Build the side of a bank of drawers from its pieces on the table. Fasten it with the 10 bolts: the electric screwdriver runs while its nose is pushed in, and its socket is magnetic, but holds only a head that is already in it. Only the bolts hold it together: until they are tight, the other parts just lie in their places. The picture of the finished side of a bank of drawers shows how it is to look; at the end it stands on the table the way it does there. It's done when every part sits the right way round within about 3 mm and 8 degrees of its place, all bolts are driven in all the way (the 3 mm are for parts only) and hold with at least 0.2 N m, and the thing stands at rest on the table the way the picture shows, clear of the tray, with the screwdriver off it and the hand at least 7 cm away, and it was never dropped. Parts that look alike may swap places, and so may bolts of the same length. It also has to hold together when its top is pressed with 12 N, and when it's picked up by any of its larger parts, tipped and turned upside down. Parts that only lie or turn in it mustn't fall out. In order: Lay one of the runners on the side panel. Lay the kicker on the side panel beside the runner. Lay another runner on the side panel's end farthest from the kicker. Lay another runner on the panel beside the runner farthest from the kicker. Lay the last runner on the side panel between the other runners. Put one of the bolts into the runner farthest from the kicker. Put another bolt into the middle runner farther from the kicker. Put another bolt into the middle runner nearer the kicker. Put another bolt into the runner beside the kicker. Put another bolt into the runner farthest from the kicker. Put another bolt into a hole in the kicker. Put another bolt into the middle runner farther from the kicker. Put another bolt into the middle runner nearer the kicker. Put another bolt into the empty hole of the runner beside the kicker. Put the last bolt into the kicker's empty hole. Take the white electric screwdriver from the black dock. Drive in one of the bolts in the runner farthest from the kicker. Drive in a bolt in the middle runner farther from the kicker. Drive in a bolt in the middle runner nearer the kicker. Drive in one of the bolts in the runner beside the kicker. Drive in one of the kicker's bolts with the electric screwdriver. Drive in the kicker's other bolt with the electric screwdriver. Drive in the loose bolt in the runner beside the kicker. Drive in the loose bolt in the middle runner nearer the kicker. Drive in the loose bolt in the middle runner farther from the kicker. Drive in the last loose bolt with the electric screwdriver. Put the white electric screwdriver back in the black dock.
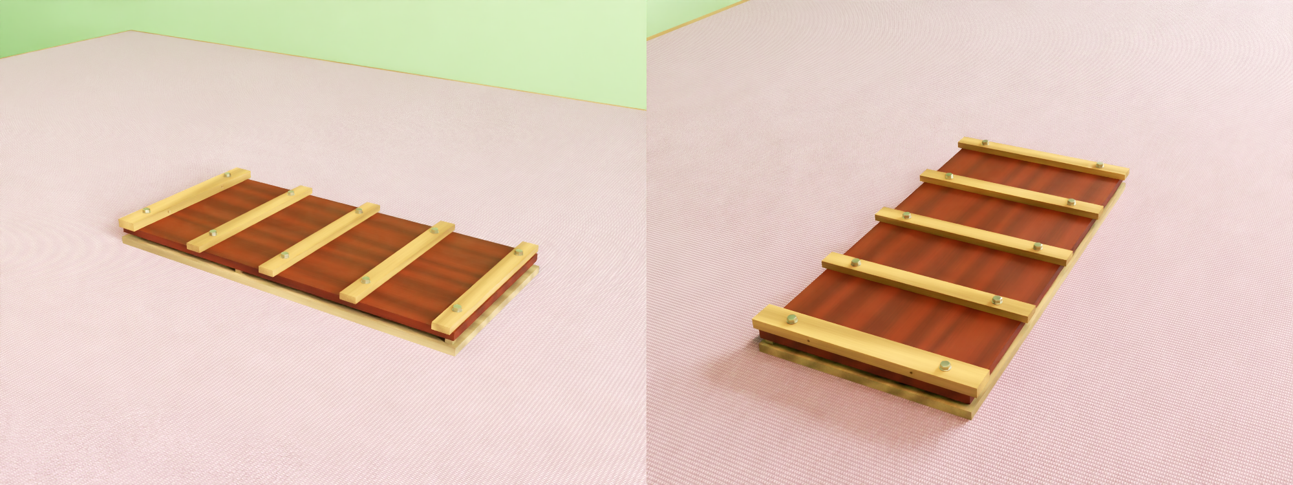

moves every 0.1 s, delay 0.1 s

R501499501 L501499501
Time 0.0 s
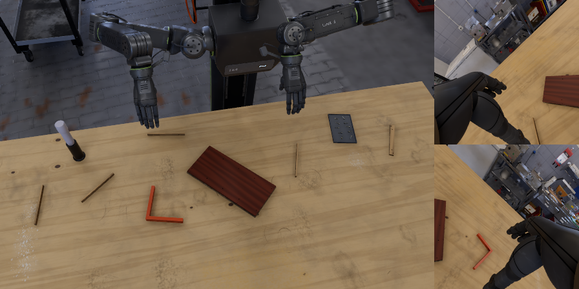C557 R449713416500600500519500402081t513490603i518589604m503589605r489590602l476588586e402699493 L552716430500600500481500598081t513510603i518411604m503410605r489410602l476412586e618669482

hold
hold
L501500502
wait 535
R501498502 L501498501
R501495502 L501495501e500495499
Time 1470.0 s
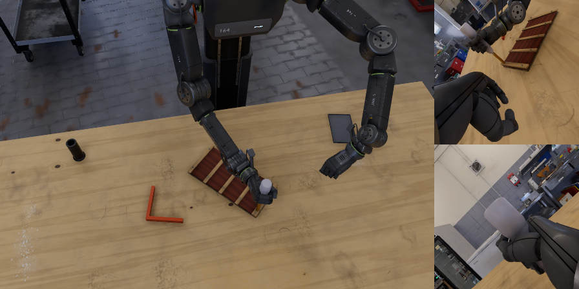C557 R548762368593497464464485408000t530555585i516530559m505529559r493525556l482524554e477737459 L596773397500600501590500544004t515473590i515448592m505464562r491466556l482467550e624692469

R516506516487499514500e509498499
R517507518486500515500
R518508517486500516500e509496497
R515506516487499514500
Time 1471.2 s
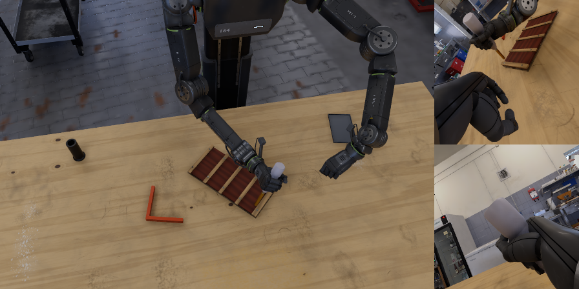C557 R554760379592512463471459414000t530555586i516530559m505529559r493526556l482525554e473741465 L596773397500600501590500544004t515473590i515448592m505464562r491466556l482467550e624692469

R451485501512499484500
R457489500511499486500
R466495500509500488500m500510488
R478501500506500492500
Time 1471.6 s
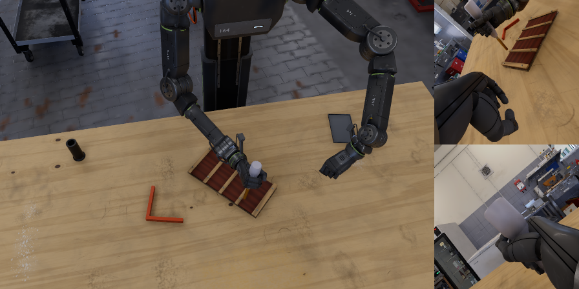C557 R537755379593500465465479409000t530555586i517530559m505529559r493526556l482525554e459744470 L596772397500600501590500544004t515473590i515448592m505464562r491466556l482467550e624692469

R487504501503500496500
R494506501m499510488r498511487
R498505501
R499502501500500500500
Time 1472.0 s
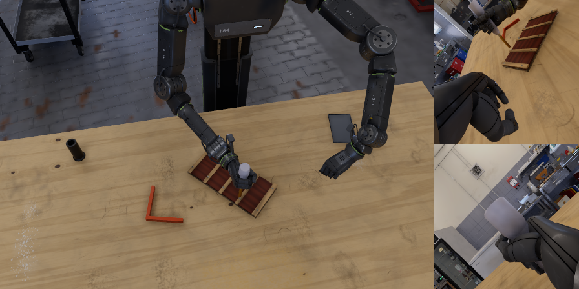C557 R531756379593495464464487408000t530555586i517530559m505529559r492525556l482525554e455743471 L596773397500600501590500544004t515473590i515448592m505464562r491466556l482467550e624692469

hold
Rt498505497
Rr499511487
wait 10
Ri501508486m500510488
hold
Rr499511487
hold
hold
Rl499509486
hold
Rm501510488
hold
hold
Rl500508485
hold
hold
Ri501509487m500509488
Rt499505496
hold
Rm499509488
hold
hold
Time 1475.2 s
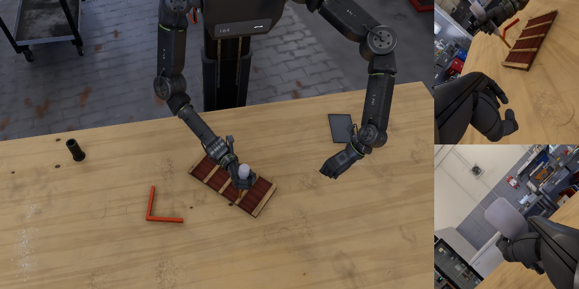C557 R531757379593494464464487408000t530555586i517530559m504529559r492526556l482525554e455743470 L596773397500600501590500544004t515473590i515448592m505464562r491466556l482467550e624692469

hold
Rt498505498
Ri502509487
hold
Rt499505497
hold
Rl500508484
Rm500509488
hold
hold
Rt498505497
hold
Rm501509488
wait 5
Rm500509488l501509484
hold
hold
Rm499509488
hold
R500500501501500500500
R500501501501500499500l500508484
R499503500
Rt498505496
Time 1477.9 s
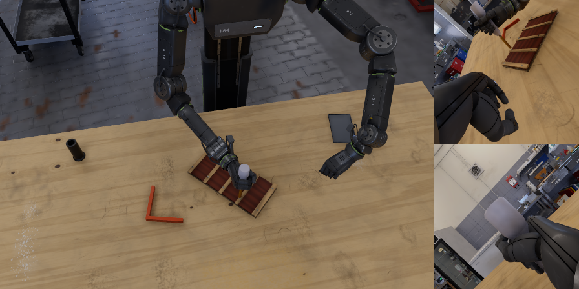C557 R531758379593494464464488408000t530555586i517530559m504529559r493526556l483525554e455743470 L596773397500600501590500544004t515473590i515448592m505464562r491466556l482467550e624692469

R498502501r499511486
R499501501500500500500l500508485
R499501501
hold
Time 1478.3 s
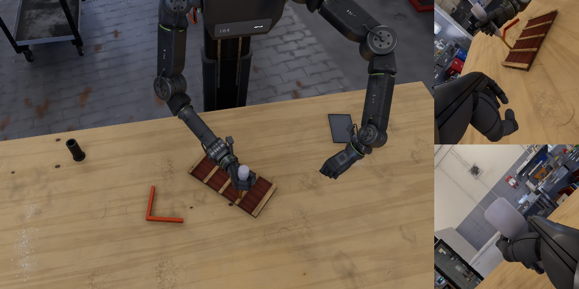C557 R531759378593493464464488408000t530555585i517530559m504529559r493525555l482525554e455743470 L596773397500600501590500544004t515473590i515448592m505464562r491466556l482467550e624692469

hold
Rt499505498
Rm500509488r499511487
hold
Rt498505497l499508485
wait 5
Rm501509488l500509485
hold
hold
hold
hold
Rl500509484
Rm500509488
Rr498511487
hold
Rm499509488
hold
Ri501509487
hold
hold
hold
Rr499511487
hold
hold
hold
hold
Rm500509488
hold
hold
Rr499511488
hold
Rm501509488
hold
hold
hold
Ri502508487
hold
Rm500509488
Rr499511487
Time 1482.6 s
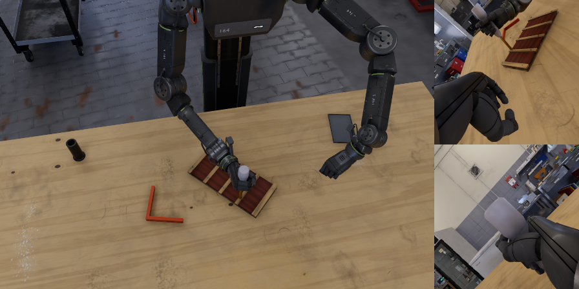C557 R531759378593493464464488408000t530555586i517530559m505529559r493526556l482525554e455743469 L596773397500600501590500544004t515473590i515448592m505464562r491466556l482467550e624692469

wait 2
R499501501m499509488
R499502501
R499502501l499508485
R499502501
R499503501
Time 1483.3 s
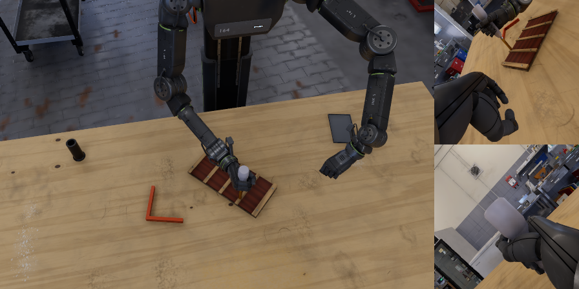C557 R531759378593493464464488408000t530555586i517530559m504529559r493526556l482524554e455743469 L596772397500600501590500544004t515473590i515448592m505464562r491466556l482467550e624692469

R499503501
hold
R499502501
R499502501t498505496l500509484
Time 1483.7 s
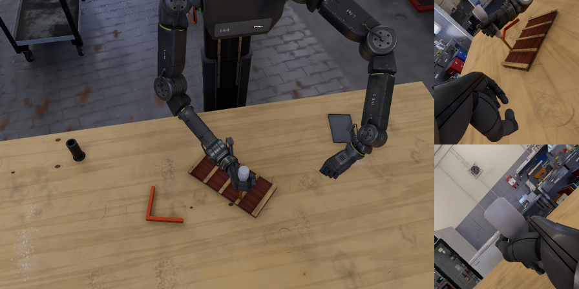C557 R531760378593494464464488408000t530555586i517530559m504529559r493526556l482524554e455743469 L596773397500600501590500544004t515473590i515448592m505464562r491466556l482467550e624692469

hold
R499502502
R499502501
R499503501m500509488
hold
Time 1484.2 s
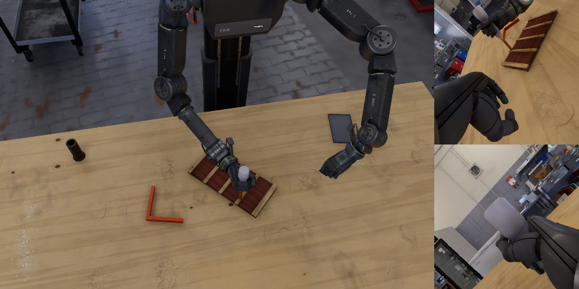C557 R531760378593494464464488408000t530555585i517530559m504529559r493526556l482525554e456743469 L596773397500600501590500544004t515473590i515448592m505464562r491466556l482467550e624692469

Rt499504498
hold
R498502501
R498503501
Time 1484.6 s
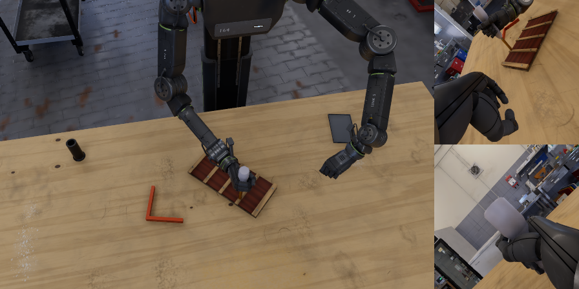C557 R531761378593494464464488408000t530555585i517530559m505529559r493526556l482525554e456742469 L596773397500600501590500544004t515473590i515448592m505464562r491466556l482467550e624692469

Ri501509487
hold
hold
hold
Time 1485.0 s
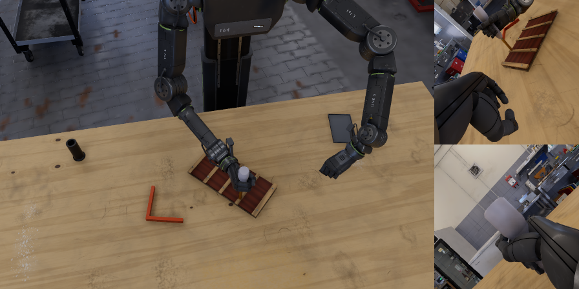C557 R531761378593494464464488408000t530555585i517530559m505529559r493526556l482525554e456742468 L596773397500600501590500544004t515473590i515448592m505464562r491466556l482467550e624692469

R499503501
Rt498504498
hold
R498503502r498511487
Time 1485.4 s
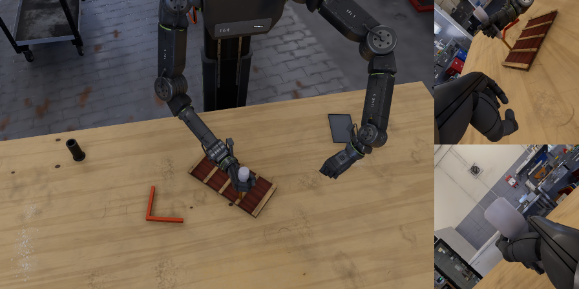C557 R531761378593494464464488408000t530555585i517530559m505529559r493526556l482525554e456742468 L596772397500600501590500544004t515473590i515448592m505464562r491466556l482467550e624692469

hold
hold
R498503501
hold
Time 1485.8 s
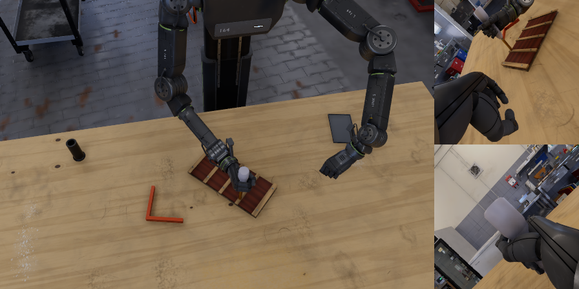C557 R531761378593494464464488408000t530555586i517530559m505529559r492525556l482525554e456742468 L596773397500600501590500544004t515473590i515448592m505464562r491466556l482467550e624692469

Rm500509487
R499503501
hold
hold
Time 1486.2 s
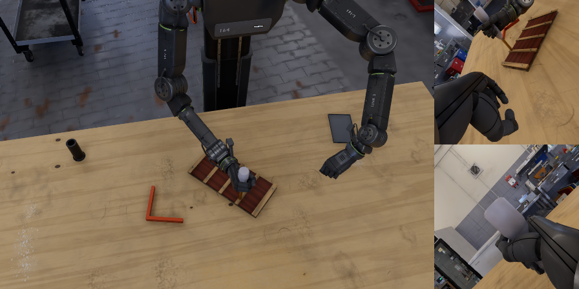C557 R531761378593494464464488408000t530555586i517530559m505529559r492525556l482525554e456742468 L596772397500600501590500544004t515473590i515448592m505464562r491466556l482467550e624692469

R498503502r499511487l500509484
hold
hold
Rm500510488
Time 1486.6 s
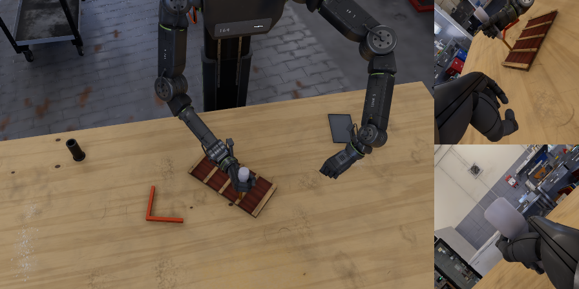C557 R531762378593494464464488408000t530555586i517530559m505529559r492526556l482525554e456742468 L596772397500600501590500544004t515473590i515448592m505464562r491466556l482467550e624692469

hold
R498503501
hold
hold
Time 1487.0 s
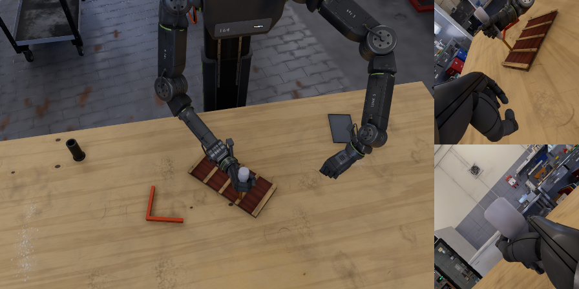C557 R531762378593494464464488408000t530555586i517530559m505529559r493526556l482525554e456742468 L596772397500600501590500544004t515473590i515448592m505464562r491466556l482467550e624692469

hold
R498503501
Rt498505497
hold
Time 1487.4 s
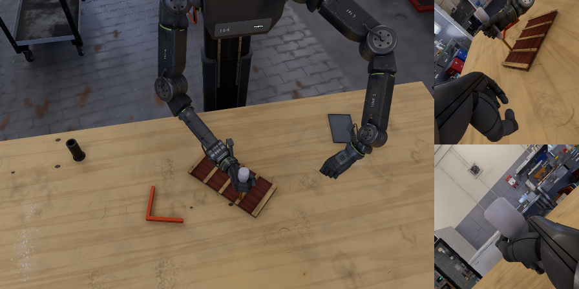C557 R531762378593494464464488408000t530555586i517530559m505529559r493526556l482525554e456742468 L596772397500600501590500544004t515473590i515448592m505464562r491466556l482467550e624692469

hold
R498503502
hold
hold
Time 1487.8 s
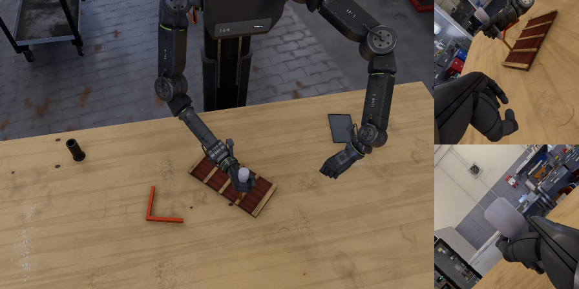C557 R531762378593494464464488408000t530555586i517530559m505529559r493526556l482525554e456742468 L596772397500600501590500544004t515473590i515448592m505464562r491466556l482467550e624692469

hold
R498503501r499511487
hold
hold
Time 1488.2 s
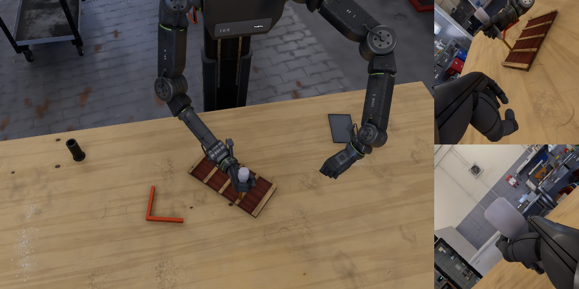C557 R531762378593494465464488408000t530555586i517530559m505529559r493525556l482525554e456742468 L596772397500600501590500544004t515473590i515448592m505464562r491466556l482467550e624692469

Rt499505497
hold
hold
Re509505507
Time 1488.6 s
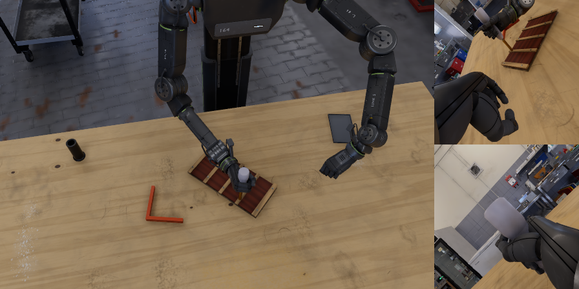C557 R531762378593494464464488408000t530555585i517530559m505529559r493525556l482525554e456742468 L596772397500600501590500544004t515473590i515448592m505464562r491466556l482467550e624692469

hold
hold
Rr498511487
R498502501l499508485
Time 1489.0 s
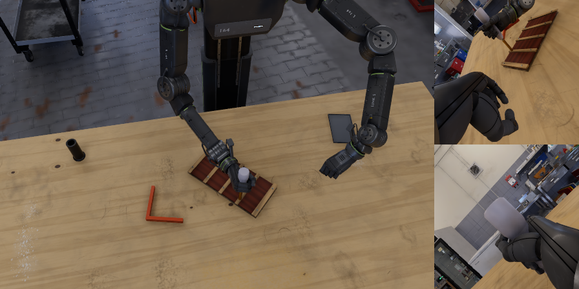C557 R531762378593494464464488408000t530555585i517530559m505529559r493525556l482525554e458744470 L596772397500600501590500544004t515473590i515448592m505464562r491466556l482467550e624692469

R497500502500500498500
R494499502499500496500t498505497
R490498504498500493500
R484497506496500489500
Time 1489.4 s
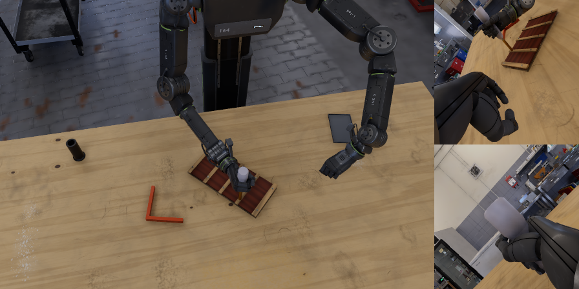C557 R530762379593492464464488408000t530555585i517530559m505529559r492525556l482524554e458744470 L596773397500600501590500544004t515473590i515448592m505464562r491466556l482467550e624692469

R479497508495500485500
R474498510494500481500m499510488
R472499510493500480500r499511487
R473500511493500480500
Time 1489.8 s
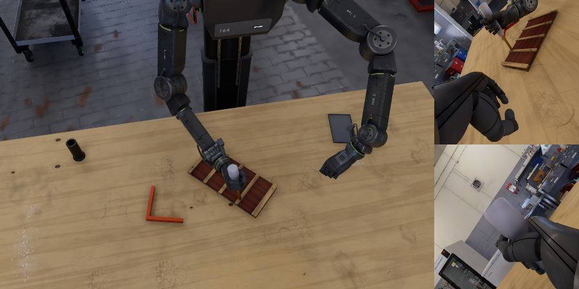C557 R523760381590473465461490408000t530555586i516530559m504529559r492525556l482524554e455743470 L596772397500600501590500544004t515473590i515448592m505464562r491466556l482467550e624692469

R476500510494500483500l500509484
R480498509495500486500
R485496507497500491500
R489492505498500495500l501509484
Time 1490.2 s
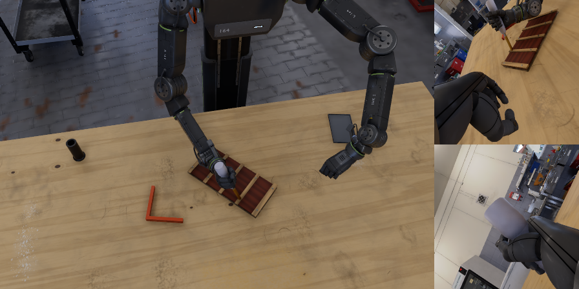C557 R515759384582453468459491409000t530555586i516530559m504529559r492525556l482524554e456743469 L596773397500600501590500544004t515473590i515448592m505464562r491466556l482467550e624692469

R492488504m500510488
R493488503
R495490503
hold
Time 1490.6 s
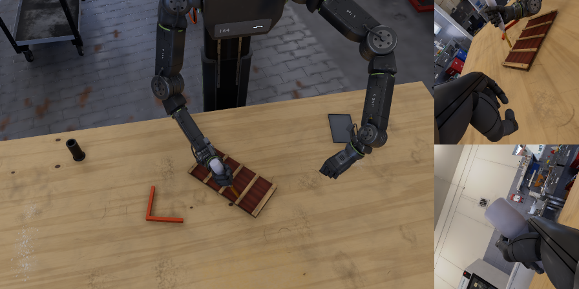C557 R512755385581450468459491409000t530555586i516530559m504529559r492525556l482525554e453743471 L596772397500600501590500544004t515473590i515448592m505464562r491466556l482467550e624692469

Rl500508484
hold
R499499501500500500500
hold
Ri502509487m501510488
hold
Rl500508485
hold
hold
Rm500510488
hold
hold
Rm499510488
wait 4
Rl499508485
hold
hold
hold
Rm500510488
Rl500509485
hold
hold
hold
Rr499511488
Ri501509487l500509484
hold
hold
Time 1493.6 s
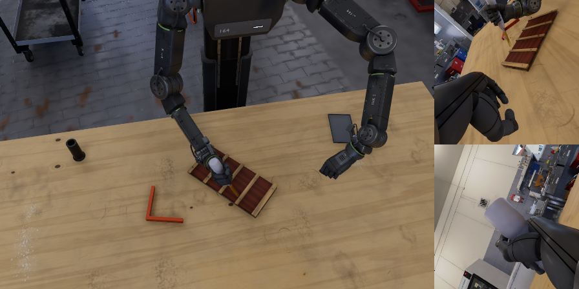C557 R512755385581450468459491409000t530555586i516530559m504529559r493526556l482524554e452743472 L596773397500600501590500544004t515473590i515448592m505464562r491466556l482467550e624692469

hold
Rm501510488
R500498501 L497499502
R501497502501501503500 L490499502
R502496503502502506500r499511487 L480499502
R504493506503503511500 L468499502
R506491508504503514500m500510488 L458499502
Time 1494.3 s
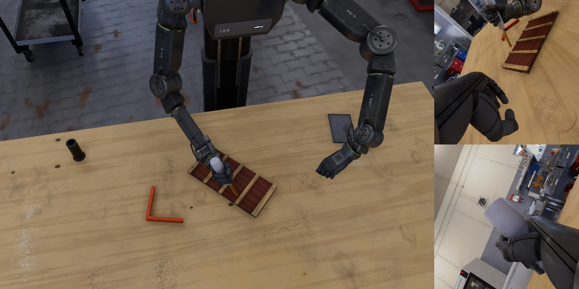C557 R513754385582454466458491410000t530555586i516530559m505529559r493526556l482524554e451744473 L592773397500600501590500544004t515473590i515448592m505464562r491466556l482467550e624692468

R508490510506502517500 L449498501
R508490511506501518500 L444498501
R506493510507499518500m499510488 L443498501
R504497507506498517500 L445499501
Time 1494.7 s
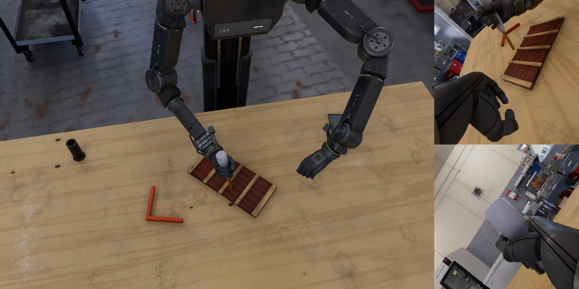C557 R516752388589474462458488410000t530555586i516530559m505529559r493526556l482524554e446745480 L574772397500600501590500544004t515473590i515448592m505464562r491466556l482467550e621690464

R501504503505498514500 L448499502
R499509501504498511500 L452499502
R498512500503498507500 L461498502
R498511500 L471499502
